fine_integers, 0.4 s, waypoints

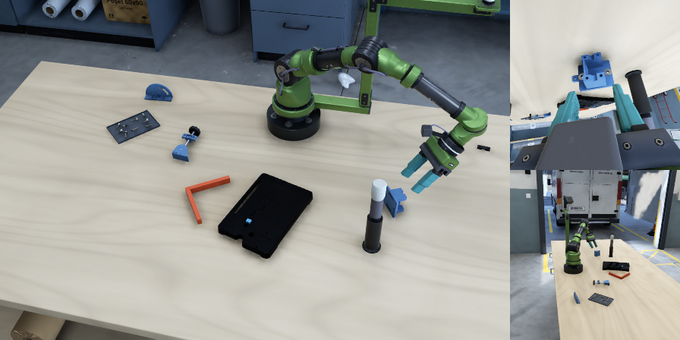R 275 383 94, 34 -58 -74, 86 50 0, 52. Camera 1487 334 1287, -68 -22 -70, -26 97 -5
27473,38274,9444,12281,21344,-4719,5157

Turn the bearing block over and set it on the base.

29012,35731,5387,12276,21363,-4710,5157
